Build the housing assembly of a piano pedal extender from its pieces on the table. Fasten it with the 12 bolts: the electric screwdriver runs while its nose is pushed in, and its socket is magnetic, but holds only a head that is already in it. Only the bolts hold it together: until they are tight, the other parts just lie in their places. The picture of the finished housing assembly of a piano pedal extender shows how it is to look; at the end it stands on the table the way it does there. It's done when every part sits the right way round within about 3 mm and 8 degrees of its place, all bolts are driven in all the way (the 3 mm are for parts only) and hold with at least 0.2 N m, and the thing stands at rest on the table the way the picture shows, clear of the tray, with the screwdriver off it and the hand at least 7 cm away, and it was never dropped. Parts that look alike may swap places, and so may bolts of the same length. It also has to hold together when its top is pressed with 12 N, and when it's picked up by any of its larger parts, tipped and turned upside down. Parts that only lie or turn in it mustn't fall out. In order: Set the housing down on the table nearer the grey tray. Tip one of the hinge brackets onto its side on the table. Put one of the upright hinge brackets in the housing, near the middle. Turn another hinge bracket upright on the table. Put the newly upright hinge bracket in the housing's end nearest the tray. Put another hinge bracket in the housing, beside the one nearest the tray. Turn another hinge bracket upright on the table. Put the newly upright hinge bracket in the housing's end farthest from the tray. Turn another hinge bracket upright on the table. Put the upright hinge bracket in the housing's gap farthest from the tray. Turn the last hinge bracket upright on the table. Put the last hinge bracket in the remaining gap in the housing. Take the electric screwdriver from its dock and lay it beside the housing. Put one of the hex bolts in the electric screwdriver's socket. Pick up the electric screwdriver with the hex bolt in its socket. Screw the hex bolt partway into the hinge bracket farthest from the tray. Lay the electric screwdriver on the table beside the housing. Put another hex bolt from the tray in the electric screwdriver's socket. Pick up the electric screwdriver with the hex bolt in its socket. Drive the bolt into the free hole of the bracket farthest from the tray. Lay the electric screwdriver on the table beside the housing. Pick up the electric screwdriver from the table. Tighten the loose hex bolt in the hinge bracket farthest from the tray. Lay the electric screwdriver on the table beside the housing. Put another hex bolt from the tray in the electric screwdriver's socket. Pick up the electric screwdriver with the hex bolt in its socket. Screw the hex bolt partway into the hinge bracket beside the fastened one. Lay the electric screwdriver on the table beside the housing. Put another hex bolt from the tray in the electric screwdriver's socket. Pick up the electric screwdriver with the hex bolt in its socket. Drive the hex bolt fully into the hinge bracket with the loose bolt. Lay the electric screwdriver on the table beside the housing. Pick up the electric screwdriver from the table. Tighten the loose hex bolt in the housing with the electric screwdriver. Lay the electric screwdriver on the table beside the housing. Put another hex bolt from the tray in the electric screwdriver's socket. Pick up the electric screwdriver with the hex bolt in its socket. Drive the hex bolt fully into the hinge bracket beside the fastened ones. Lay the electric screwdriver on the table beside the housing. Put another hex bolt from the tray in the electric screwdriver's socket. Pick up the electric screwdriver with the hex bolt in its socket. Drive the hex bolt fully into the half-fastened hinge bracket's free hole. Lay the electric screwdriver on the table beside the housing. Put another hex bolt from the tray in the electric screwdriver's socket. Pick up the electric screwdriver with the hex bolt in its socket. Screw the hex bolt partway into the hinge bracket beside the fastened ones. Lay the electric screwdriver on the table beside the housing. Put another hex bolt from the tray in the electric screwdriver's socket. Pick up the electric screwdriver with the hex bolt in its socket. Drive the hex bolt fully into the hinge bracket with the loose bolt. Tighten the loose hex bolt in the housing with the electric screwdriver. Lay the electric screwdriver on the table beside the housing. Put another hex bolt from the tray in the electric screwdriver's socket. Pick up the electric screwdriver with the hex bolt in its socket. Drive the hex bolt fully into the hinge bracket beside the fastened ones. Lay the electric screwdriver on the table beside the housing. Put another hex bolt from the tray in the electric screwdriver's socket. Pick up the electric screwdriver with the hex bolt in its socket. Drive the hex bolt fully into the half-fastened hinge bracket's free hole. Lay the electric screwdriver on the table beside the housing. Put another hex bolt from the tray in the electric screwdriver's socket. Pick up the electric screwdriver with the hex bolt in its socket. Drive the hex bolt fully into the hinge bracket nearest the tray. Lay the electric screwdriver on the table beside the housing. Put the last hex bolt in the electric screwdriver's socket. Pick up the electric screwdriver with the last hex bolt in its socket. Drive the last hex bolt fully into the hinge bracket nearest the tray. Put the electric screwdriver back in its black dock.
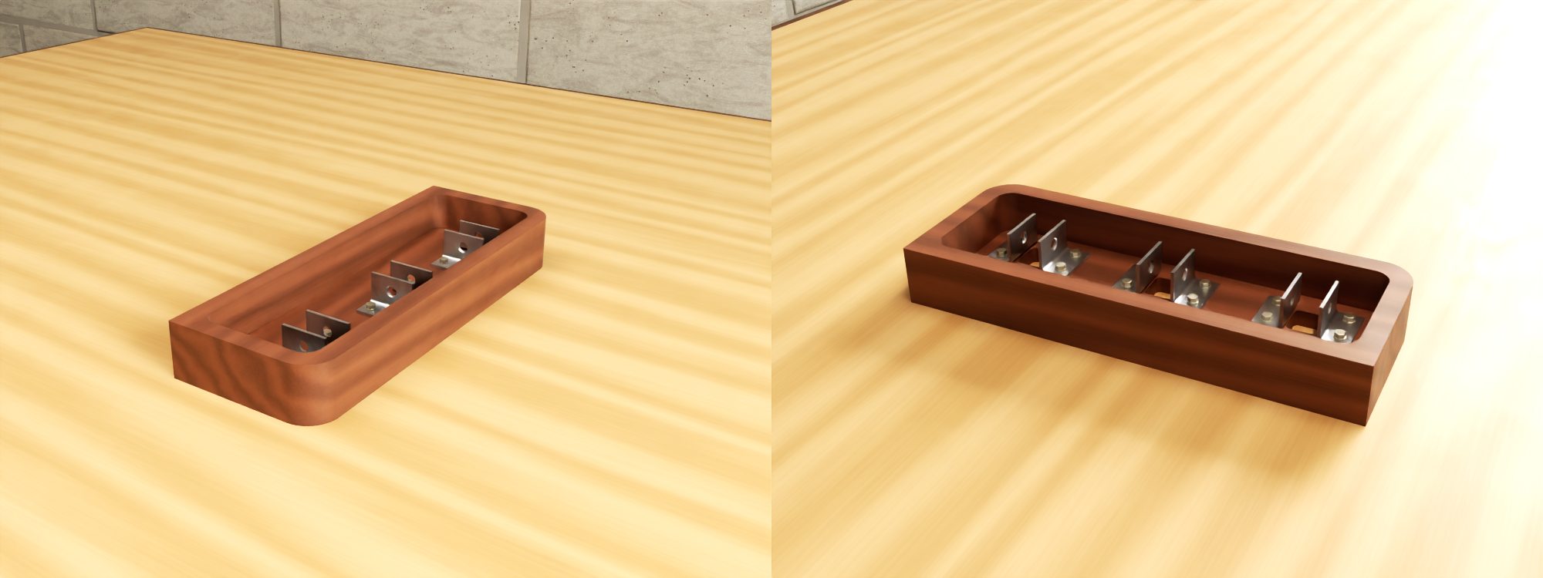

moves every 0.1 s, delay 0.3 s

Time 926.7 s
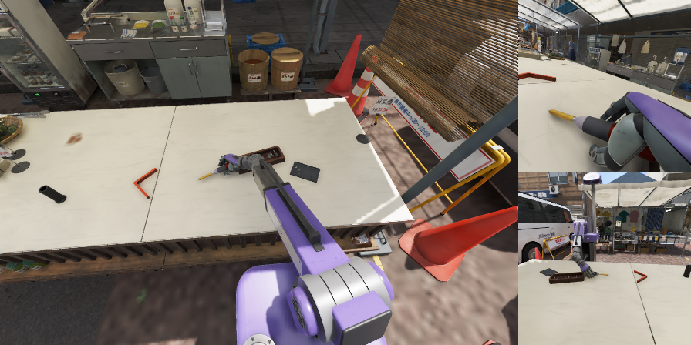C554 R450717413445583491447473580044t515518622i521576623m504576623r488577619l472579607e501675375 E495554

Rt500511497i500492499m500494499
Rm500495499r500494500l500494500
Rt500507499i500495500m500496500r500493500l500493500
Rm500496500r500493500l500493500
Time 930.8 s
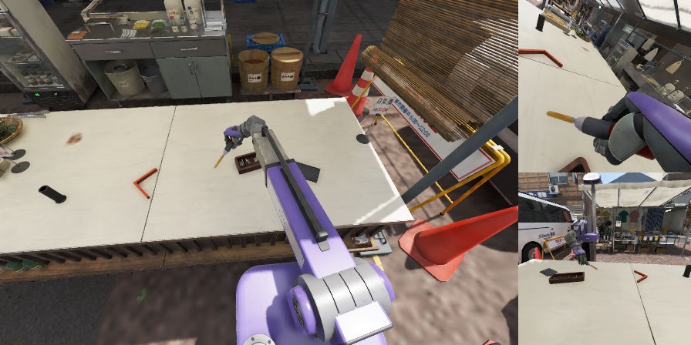C554 R463684427486599505419486557015t514530622i522564623m504557621r488557619l473558608e501636387 E495554

R509484500513490487500
R510486499513490487500
R512488498514490487500
R513490496515490488500
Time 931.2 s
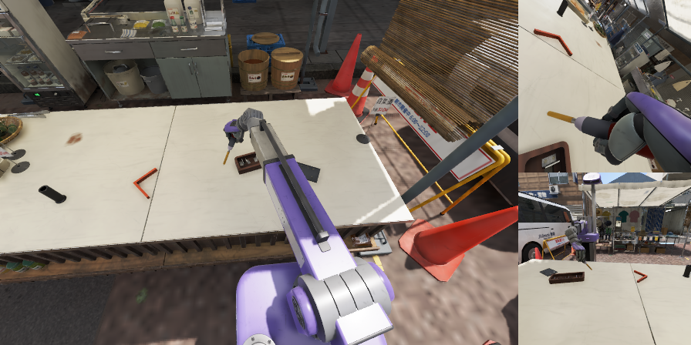C554 R467678429503598520410494544015t515531622i522564623m504557621r488557619l473558608e499628386 E495554

R515491495515490489500t504515495
R517494494515490489500
R521498495515491490500
R525502496514491491500
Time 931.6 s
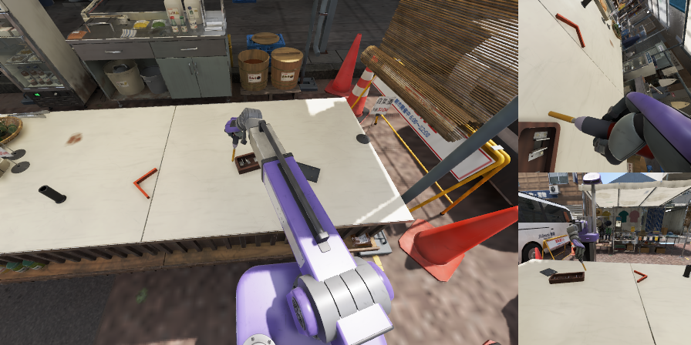C554 R471674430515591538405502531015t515531622i522564623m504557621r488557619l473558608e499625380 E495554

R524506497511493493500
R519510499508495495500
R512510500t502515494
R506506500
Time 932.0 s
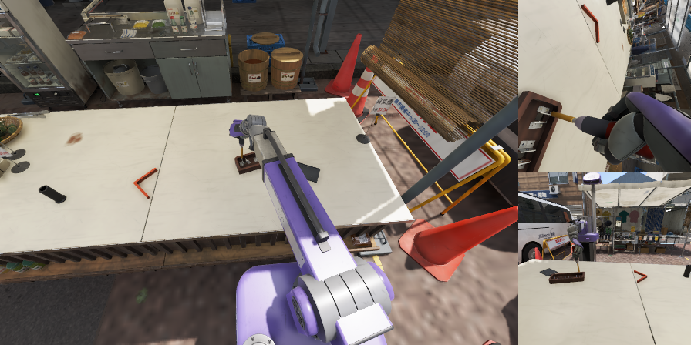C554 R479673429520579558403510521015t516531622i522564623m504557621r488557619l473558608e503627373 E495554

R502501499500500500500t500513495i499490497m500498500r500498500l500499500
Rt499508498
hold
Ri500496499
